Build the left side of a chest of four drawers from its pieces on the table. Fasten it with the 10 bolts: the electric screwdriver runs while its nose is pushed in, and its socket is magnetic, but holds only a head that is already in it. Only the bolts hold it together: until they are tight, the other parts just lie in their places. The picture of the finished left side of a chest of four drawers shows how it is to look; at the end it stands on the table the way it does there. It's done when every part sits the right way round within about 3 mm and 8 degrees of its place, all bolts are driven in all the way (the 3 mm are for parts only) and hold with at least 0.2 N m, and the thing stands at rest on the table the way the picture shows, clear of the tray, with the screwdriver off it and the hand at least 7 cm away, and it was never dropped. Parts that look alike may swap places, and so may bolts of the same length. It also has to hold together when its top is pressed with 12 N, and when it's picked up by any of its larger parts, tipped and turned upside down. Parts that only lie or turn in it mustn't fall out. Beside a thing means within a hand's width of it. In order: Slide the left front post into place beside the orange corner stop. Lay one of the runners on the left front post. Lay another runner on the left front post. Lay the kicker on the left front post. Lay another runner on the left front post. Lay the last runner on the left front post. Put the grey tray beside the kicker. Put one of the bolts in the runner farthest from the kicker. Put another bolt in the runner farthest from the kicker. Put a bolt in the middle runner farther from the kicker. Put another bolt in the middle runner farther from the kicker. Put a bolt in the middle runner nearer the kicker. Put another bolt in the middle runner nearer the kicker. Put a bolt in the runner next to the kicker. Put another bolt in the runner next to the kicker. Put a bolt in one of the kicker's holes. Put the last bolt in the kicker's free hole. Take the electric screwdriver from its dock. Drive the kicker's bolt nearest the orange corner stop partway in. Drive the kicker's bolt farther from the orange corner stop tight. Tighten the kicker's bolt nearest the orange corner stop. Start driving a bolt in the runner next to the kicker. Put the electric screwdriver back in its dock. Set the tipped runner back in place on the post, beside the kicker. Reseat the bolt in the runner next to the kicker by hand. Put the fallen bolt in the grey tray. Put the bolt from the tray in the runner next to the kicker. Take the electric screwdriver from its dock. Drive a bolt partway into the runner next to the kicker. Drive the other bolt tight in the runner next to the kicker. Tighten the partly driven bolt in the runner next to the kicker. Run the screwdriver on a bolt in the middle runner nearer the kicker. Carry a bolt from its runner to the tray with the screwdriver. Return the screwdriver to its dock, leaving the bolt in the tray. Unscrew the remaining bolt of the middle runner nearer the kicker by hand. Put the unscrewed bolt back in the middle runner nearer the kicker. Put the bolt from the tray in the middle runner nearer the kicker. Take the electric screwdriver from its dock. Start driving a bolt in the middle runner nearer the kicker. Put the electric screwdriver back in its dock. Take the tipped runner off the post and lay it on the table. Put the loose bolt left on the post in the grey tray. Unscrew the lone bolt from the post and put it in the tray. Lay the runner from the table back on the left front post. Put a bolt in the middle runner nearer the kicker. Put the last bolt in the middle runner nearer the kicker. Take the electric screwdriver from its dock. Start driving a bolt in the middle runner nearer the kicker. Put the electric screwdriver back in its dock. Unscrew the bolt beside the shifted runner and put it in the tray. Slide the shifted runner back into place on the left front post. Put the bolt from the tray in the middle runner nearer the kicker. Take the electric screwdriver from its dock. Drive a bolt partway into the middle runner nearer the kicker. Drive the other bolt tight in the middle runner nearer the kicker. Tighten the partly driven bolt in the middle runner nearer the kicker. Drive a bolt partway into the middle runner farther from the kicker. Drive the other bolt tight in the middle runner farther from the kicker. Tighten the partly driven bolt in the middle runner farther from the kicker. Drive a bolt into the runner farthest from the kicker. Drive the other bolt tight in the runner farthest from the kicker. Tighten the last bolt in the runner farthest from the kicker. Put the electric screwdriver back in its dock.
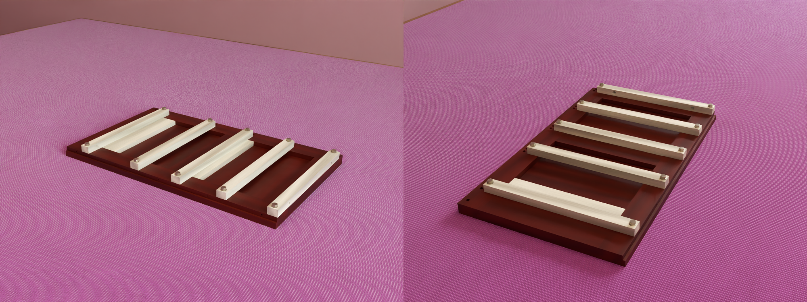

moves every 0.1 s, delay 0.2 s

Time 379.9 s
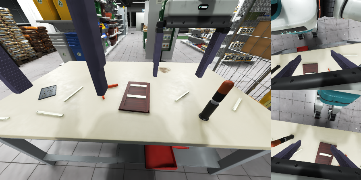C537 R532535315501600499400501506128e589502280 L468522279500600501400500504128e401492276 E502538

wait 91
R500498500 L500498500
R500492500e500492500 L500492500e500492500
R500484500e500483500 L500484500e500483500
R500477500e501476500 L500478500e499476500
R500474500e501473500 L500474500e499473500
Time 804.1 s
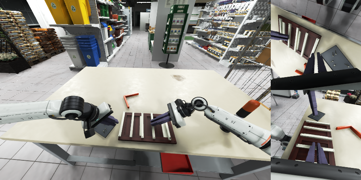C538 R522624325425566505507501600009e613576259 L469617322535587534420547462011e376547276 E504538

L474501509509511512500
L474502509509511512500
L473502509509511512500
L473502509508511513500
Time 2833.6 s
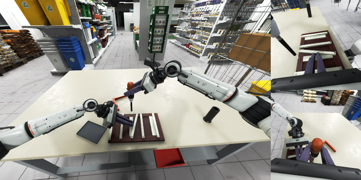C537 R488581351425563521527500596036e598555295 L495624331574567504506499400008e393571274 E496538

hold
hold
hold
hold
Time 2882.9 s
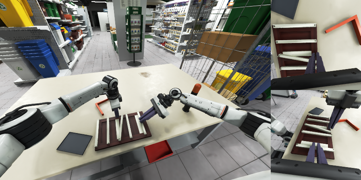C538 R507627334427566480475501597009e606572292 L466626344502600500463500593006e427555282 E484538

hold
hold
hold
hold
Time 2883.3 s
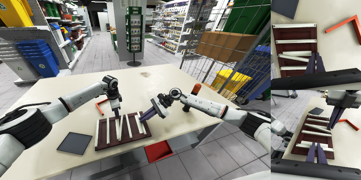C538 R507627334427566480475501597009e606572292 L466626344502600500463500593006e427555282 E484538

hold
hold
hold
hold
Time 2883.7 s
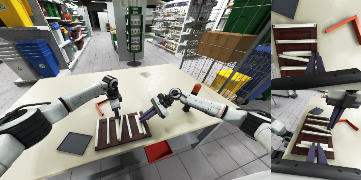C538 R507627334427566480475501597009e606572292 L466626344502600500463500593006e427555282 E484538

hold
hold
hold
hold
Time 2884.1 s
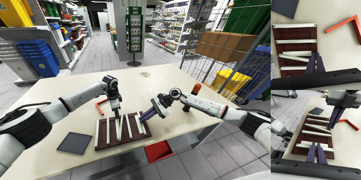C538 R507627334427566480475501597009e606572292 L466626344502600500463500593006e427555282 E484538

hold
hold
L500500500
L500501500500500500514
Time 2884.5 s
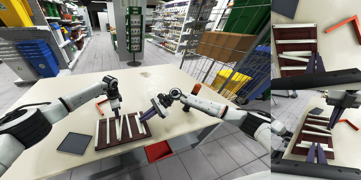C538 R507627334427566480475501597009e606572292 L466626344502600500463500593006e427555282 E484538

L500501500500500500508
hold
hold
hold
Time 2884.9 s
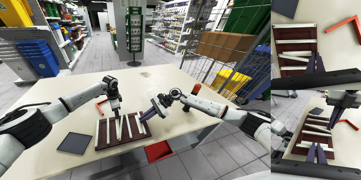C538 R507627334427566481475501597009e606572292 L466627344502600501463500593007e427555282 E484538

hold
L500500500500502500500
L500500500500519500500
L500500501500539500500
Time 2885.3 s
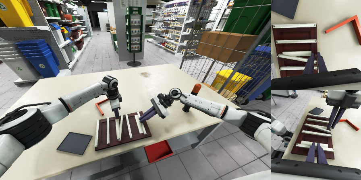C538 R507627334427566481475501597009e606572292 L466627344502600501462500593014e427556282 E484538

L501500501500548500500
L501500500500549501500
L500500500500550500500
L500500500500550500500
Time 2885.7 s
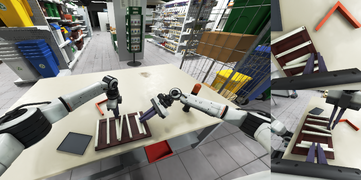C538 R507627334427566481475501597009e606572292 L466627345502600500509500600014e427555282 E484538

L499500500500550500500
L500500500500550500500
L500500501500550500500
L500500501500550500500
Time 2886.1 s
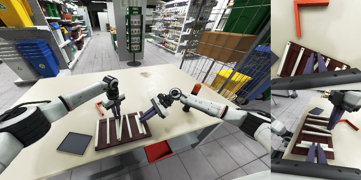C538 R507627334427566481475501597009e606572292 L466627346501600499575500566014e427554283 E484538

L500500500500550500500
L500500500500550500500
L500500500500550500500
L500501500500550500500
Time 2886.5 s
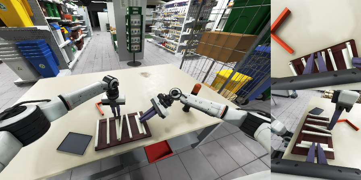C538 R507627334427566481475501597009e606572292 L467626347500600499600500497014e427553283 E484538

L500501500500550500500
L500500500500550500500
L500500500500550500500
L500500501500550500500
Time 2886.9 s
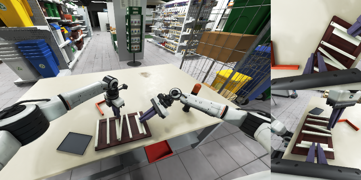C538 R507627334427566481475501597009e606572292 L468627347499600499570500429014e426552283 E484538

L500500501499550500500
L500500500499550500500
L500500500500550500500
L500500500500550500500
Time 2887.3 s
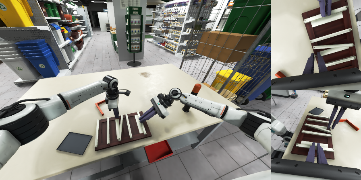C538 R507627334427566481475501597009e606572292 L469627346499600500502500400014e427551283 E484538

L500500500500550500500
L500501500500550500500
L500501500500549500500
L500500500500549500500
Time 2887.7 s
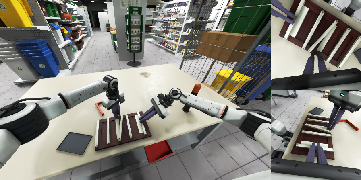C538 R507627334427566481475501597009e606572292 L469626345499600501433500426014e427551283 E484538

L500500500500550500500
L499500501500548500500
L500501501500531500500
L500501500500512500500
